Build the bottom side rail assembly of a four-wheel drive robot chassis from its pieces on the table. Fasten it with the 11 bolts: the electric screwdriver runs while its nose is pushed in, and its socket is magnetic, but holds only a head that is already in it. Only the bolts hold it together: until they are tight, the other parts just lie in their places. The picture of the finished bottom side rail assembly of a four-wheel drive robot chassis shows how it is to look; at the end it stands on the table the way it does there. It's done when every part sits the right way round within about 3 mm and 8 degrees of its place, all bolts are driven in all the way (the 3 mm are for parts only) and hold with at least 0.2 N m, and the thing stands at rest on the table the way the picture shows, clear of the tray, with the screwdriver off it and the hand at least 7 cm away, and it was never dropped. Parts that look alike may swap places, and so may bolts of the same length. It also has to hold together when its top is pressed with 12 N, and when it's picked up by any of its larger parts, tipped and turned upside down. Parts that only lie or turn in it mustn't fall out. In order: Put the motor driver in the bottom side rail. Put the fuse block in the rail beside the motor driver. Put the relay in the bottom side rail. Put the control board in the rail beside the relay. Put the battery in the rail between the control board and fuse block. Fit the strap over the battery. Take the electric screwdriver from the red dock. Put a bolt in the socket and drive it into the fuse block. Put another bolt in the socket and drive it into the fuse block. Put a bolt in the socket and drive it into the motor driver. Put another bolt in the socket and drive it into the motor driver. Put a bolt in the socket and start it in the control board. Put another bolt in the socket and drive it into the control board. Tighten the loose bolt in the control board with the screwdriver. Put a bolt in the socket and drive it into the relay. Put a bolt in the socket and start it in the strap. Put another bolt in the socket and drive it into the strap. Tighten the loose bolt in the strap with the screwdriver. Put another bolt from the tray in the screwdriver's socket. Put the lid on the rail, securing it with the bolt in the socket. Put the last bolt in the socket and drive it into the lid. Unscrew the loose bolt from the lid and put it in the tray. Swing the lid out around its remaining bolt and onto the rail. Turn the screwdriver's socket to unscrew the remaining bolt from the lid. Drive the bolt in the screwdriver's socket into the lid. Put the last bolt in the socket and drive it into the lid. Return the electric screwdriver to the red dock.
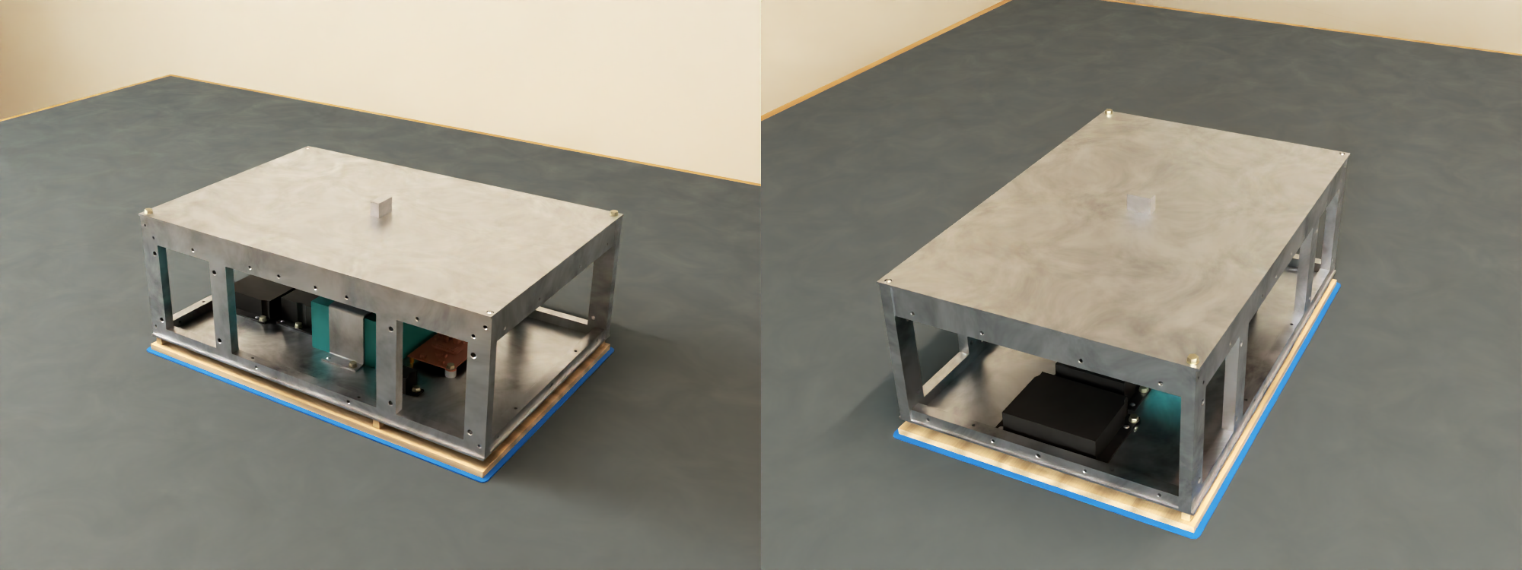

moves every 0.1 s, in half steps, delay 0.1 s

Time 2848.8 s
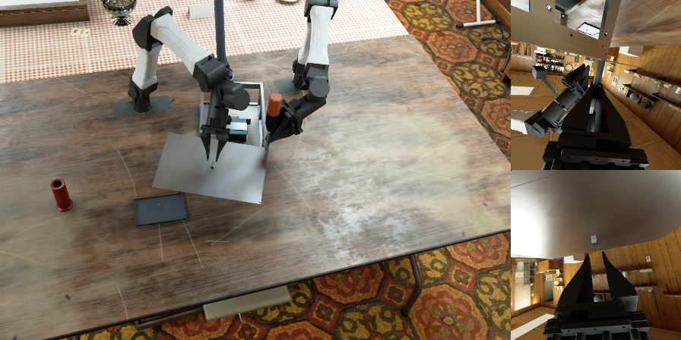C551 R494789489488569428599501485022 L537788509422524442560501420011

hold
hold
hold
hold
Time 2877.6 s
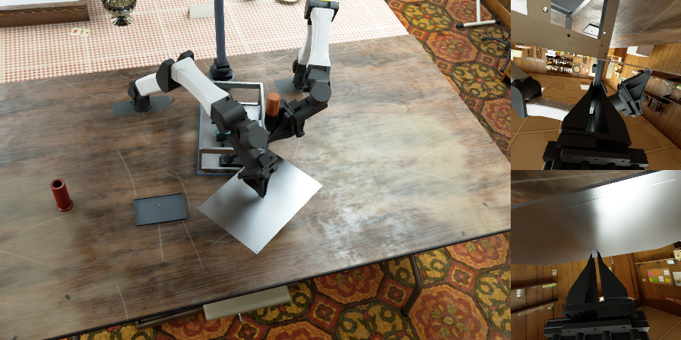C551 R531794464555568451565503576007 L537788509419524446556499417011

L502496501501460503500
L502496501500462504500
L502496501500462504500
L502496501502462505500
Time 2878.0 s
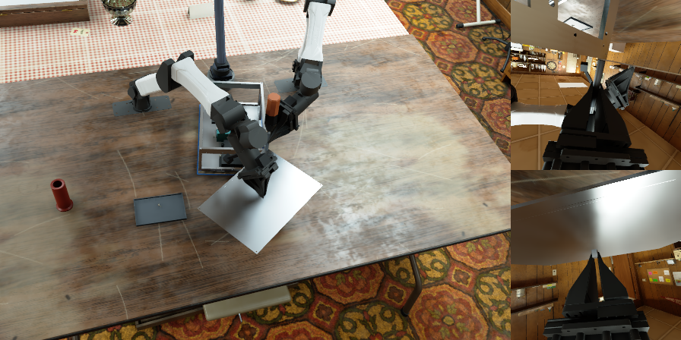C551 R531794464555568451565503576007 L537788509436523427575500434011

L502496501502462505500
L501496503500464504500
L499496502501472503500
L498496504501480503500
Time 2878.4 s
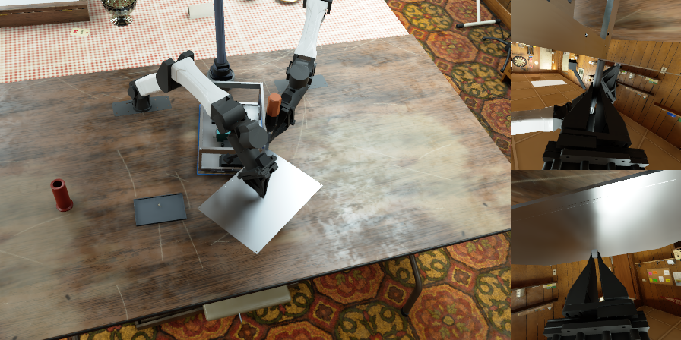C551 R531794464555568451565503576007 L537788510456523413589501455011

hold
hold
hold
hold
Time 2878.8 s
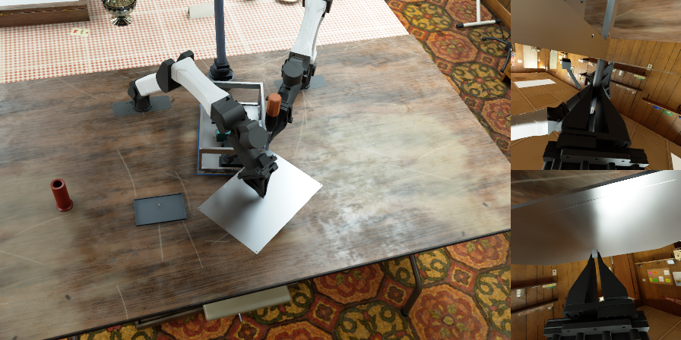C551 R531794464555568451565503576007 L536788510464523410593501463010

hold
hold
hold
L499498502499500502514
L499498502499500502507
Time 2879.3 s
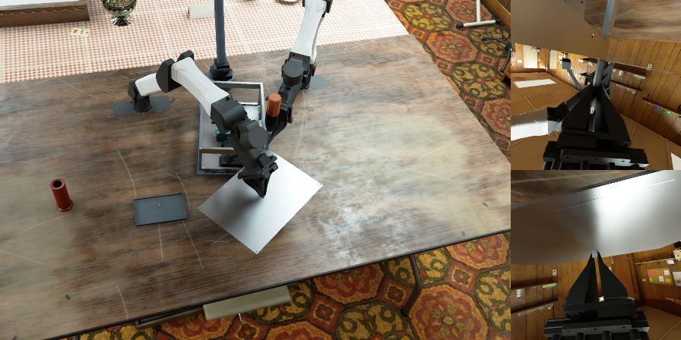C551 R531794464555568451565503576007 L536788510464523410593501463010

hold
hold
hold
hold
